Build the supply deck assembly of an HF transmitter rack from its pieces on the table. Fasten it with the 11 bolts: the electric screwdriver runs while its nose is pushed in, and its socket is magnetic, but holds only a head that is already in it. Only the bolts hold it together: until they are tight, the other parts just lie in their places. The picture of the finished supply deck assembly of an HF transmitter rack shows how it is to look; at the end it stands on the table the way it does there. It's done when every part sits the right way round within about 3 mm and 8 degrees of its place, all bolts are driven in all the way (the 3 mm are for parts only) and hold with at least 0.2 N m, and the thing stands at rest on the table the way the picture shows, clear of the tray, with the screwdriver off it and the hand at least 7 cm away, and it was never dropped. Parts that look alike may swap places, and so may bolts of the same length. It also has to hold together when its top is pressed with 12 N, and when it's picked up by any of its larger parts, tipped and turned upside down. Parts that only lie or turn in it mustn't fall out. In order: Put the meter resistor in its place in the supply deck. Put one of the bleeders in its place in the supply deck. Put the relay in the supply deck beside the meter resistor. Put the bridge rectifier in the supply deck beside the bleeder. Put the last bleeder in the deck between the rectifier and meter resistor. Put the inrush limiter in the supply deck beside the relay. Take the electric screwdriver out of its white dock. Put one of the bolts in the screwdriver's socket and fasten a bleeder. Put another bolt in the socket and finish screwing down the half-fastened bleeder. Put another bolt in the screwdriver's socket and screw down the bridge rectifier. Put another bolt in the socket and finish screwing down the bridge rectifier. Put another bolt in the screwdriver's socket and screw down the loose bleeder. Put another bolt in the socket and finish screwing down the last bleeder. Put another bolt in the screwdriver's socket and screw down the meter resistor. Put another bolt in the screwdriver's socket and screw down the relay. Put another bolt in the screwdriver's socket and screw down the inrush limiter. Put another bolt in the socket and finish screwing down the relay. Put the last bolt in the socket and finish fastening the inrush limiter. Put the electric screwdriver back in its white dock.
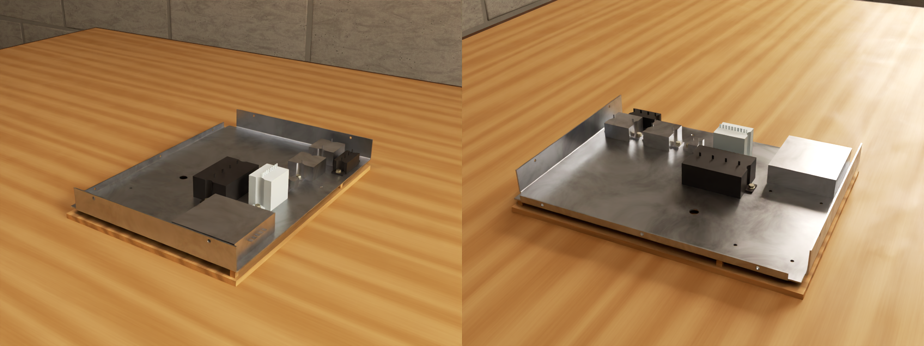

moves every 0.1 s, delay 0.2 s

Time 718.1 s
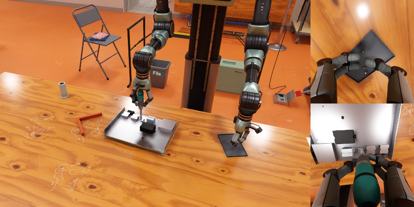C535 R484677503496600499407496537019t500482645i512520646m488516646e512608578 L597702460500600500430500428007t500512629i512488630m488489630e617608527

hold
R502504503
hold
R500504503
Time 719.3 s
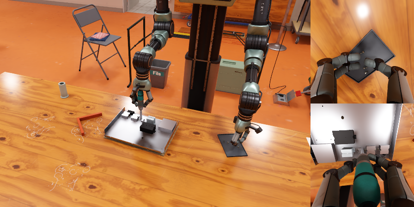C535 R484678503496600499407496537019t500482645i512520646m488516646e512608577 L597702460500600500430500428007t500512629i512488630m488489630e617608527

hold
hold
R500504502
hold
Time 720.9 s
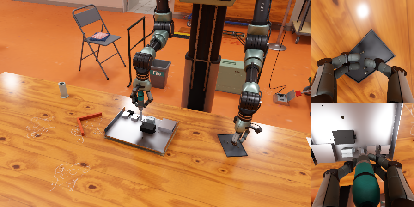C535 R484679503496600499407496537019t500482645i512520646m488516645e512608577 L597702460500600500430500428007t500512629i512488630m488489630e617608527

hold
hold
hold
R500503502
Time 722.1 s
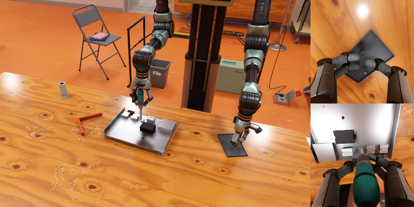C535 R484676503496600499407497537019t500482645i512520646m488516646e512608578 L596702460500600500430500428007t500512629i512488630m488489630e617608528

hold
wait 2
R500496501
R500489501
R500483501
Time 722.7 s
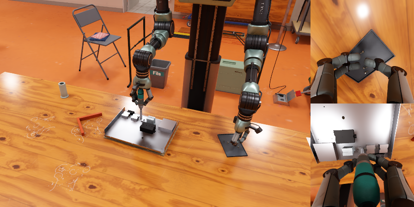C535 R484676503496600499407497537019t500482645i512520646m488516646e512608578 L597702460500600500430500428007t500512629i512488630m488489630e617608528

R500477501
R501475501
R501478501
R501484501
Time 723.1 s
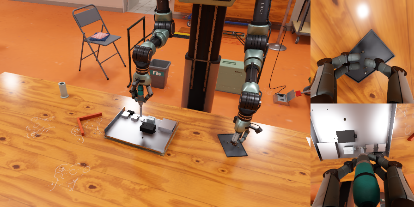C535 R484670503496600499407497537019t500482645i512520646m488516646e513608578 L597702460500600500430500428007t500512629i512488630m488489630e617608528

R500491501
hold
hold
hold
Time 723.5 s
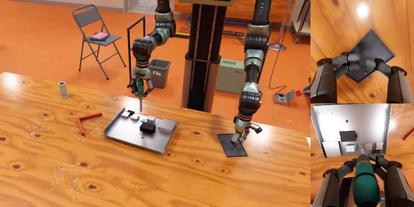C535 R484663503496600499407497537019t500482645i512520646m488516646e514608578 L597702460500600500430500428007t500512629i512488630m488489630e617608528

hold
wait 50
L500505501500499500500
L500513500500498500500
L500515500500498500500
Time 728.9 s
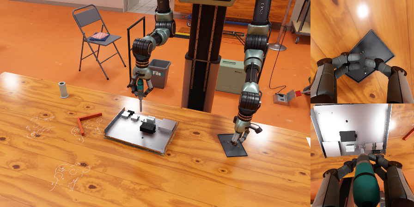C535 R484663503496600499407497537019t500482645i512520646m488516646e514608578 L597702460500600500430500428007t500512629i512488630m488489630e617608528

L500511500
L500506500
hold
hold
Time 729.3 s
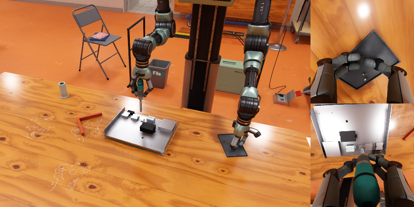C535 R484663503496600499407497537019t500482645i512520646m488516646e514608578 L596708459500600501432501427007t500512629i512488630m488489630e616607524

Li500500501
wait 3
L500500502
hold
hold
Lt500495500i500505500m500505500
hold
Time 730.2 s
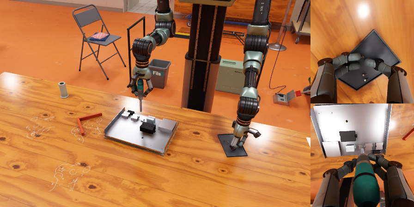C535 R484663503496600499407497537019t500482645i512520646m488516646e514608578 L596708459501600500432501427007t500512629i512489630m488489630e615607524

Lm500505500
Lt500496500i500504500m500504500
Lt500500499i500501500m500501500
Lt500498499i500503499m500502499
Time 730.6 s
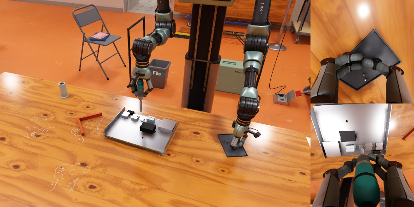C535 R484663503496600499407497537019t500482645i512520646m488516646e514608578 L596708460501600501432501427000t500508629i512493630m488494630e616607524

Lt500497498i500504498m500503498
Lt500496498
L500500501t500498499i500502499
Lm500501500
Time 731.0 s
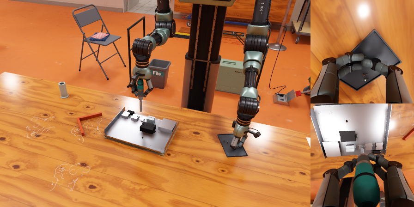C535 R484663503496600499407497537019t500482645i512520646m488516646e514608578 L596708460501600501432501427000t500506628i512496629m488496630e616607524

hold
hold
hold
hold
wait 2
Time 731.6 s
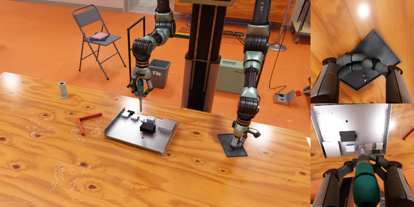C535 R484663503496600499407497537019t500482645i512520646m488516646e514608578 L596708460501600500432501427000t500506628i512496629m488496630e616607524

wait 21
R501498500 L500498501
R503496495498497497500 L500490501
R505493488497494494500 L500478501
R508489481496492491500 L497466499500503501500
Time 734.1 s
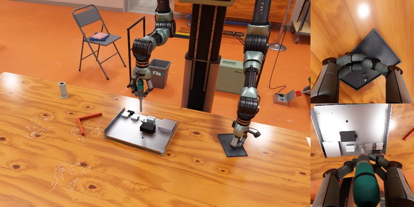C535 R485663502498600498407499536019t500482645i512520646m488516646e514608577 L596707460500600501432501427000t500506628i512496629m488496630e616608525

R511486475494490488500 L492459497500507503500
R512485470492488485500 L481465493501516507500
R513484467491487484500 L471476490502526510500
R513482465491488483500 L464482488501531513500
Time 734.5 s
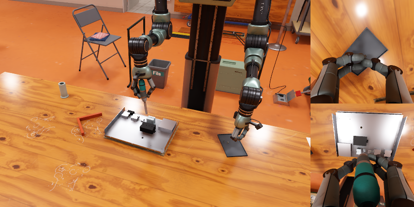C535 R489659493512599492404514524019t500482645i512520646m488516646e509608573 L594694459497600500427498432000t500506628i512496629m488496630e618608530

R513483465490488484500 L464484489500531513500
R513482466489489484500 L465484490499531513500
R514482466489490484500 L464484490497531515500
R515482466488491484500 L465484490495531515500
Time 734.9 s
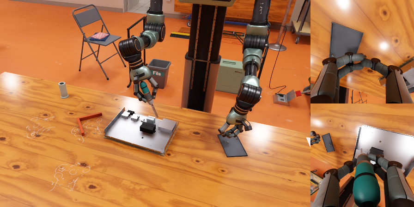C535 R495651476540590483409541500019t500482645i512520646m488516646e498607561 L577685453479598508405482475000t500506628i512496629m488496630e613607522

R515483466488492484500 L466484490494530515500
R515484466487492484500 L466484490493530516500
R515486467487493486500 L466485490492529516500
R517495476491496490500 L467485489490528516500
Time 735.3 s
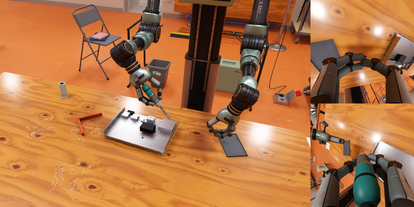C535 R501645462560576476420558483019t500482645i512520646m488516646e493605553 L563680449464593513408463515000t500506628i512496629m488496630e609605516

R519504485495498494500 L467484490489527516500
R517508493 L468484491488525516500
R512506497 L469485492488524516500
R506503500 L475488494489519513500
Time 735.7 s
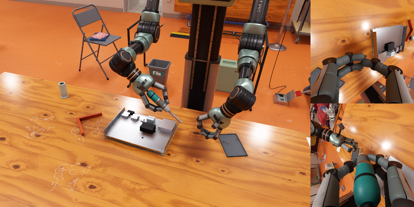C535 R510645452571565472430565471019t500482645i512520646m488516646e493601544 L546673444448583518438448559000t500506628i512496629m488496630e602601506

R503501500 L481491496492514510500
R501501501 L489495498495508506500
R501500501 L496497499
R502499501 L499498500499501501500
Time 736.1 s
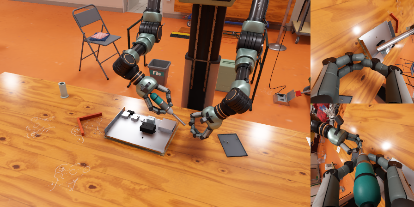C535 R511647451571565472429565471019t500482645i512520646m488516646e495601544 L537669442440577521460449576000t500506628i512496629m488496630e599598500

R502499501 L500498501499501501500
R502500501 L500498501499501501500
hold
R501499501 L499499500500501501500
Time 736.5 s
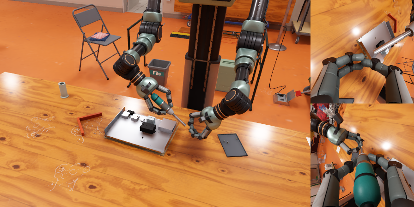C535 R512647451571565472429565472019t500482645i512520646m488516646e495601544 L537669441439577521462449577000t500506628i512496629m488496630e599597500

R501499501 L499499501
L499498501499501500500
R501499501
hold
